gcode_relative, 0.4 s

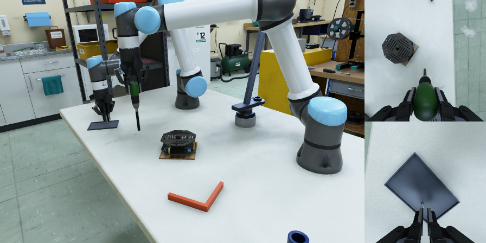R 557 -423 813, -2 7 -100, -94 -33 0, 8. L 530 -81 1032, 1 1 -100, 100 -9 1, 36. Camera 917 860 1295, -50 -78 -38, -83 55 -5

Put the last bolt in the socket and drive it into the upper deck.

T1 G91 G1 X-1.9 Y0.5 Z-1.7 A0.9 B0.4 C27.7 S8.9
T2 G91 G1 X0.0 Y0.0 Z0.0 A0.0 B0.0 C0.0 S26.4
